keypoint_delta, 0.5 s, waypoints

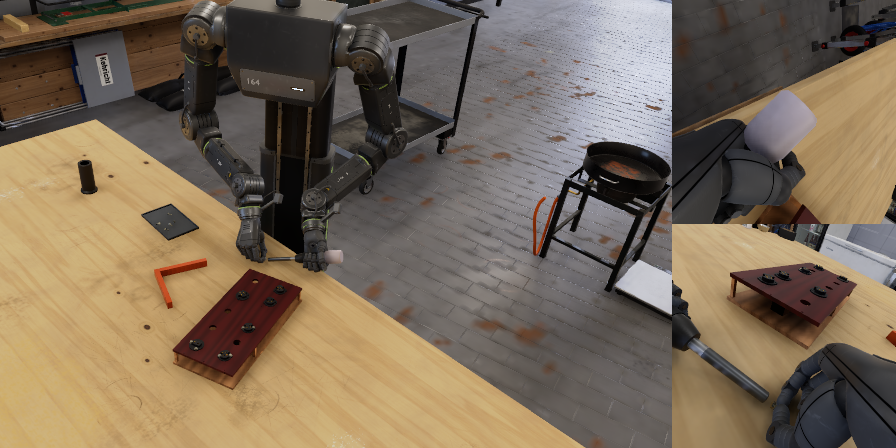R -113 1030 1291, 36 93 -8, -23 1 -97, 0, tips 15 33 90, 17 44 92, 6 37 56, -9 35 50, -18 34 45. L 25 974 1205, -19 -11 -97, -39 -90 18, 0, tips 30 -53 87, 17 -30 59, 5 -29 59, -7 -25 55, -18 -25 53. Base. Camera 1787, 4 57 82, 100 -8 0

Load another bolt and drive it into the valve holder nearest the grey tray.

R501501501499500499499500499t501505498i500497499m500501498r500501499l500500499 L491500502499501501499501501t499498499i501491488m500492490r499491488l499492485 B500500500
